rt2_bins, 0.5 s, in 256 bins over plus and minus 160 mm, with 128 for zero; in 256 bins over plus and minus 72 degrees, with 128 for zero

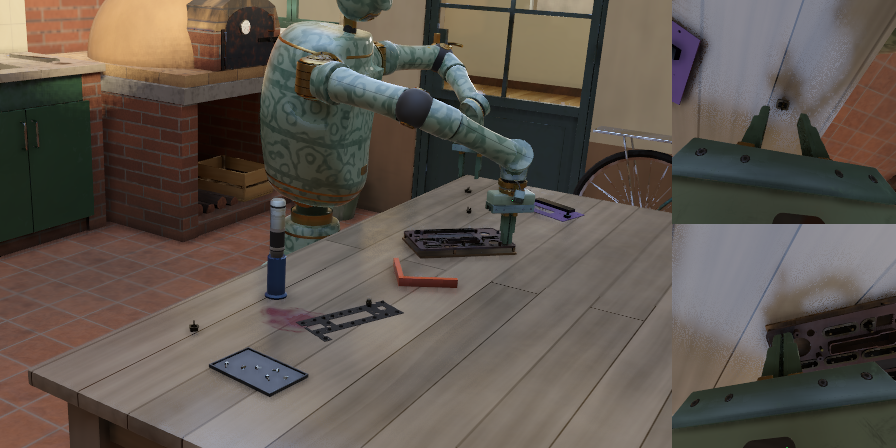R 600 -231 39, 0 0 -100, -85 -52 0, 2. L 413 300 61, 1 0 -100, -99 12 0, 40. Base. Camera 790 -2262 692, -29 91 -30, 95 31 5

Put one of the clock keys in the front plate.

0 128 128 129 128 128 128 229 128 128 128 128 128 128 162 128 128 128
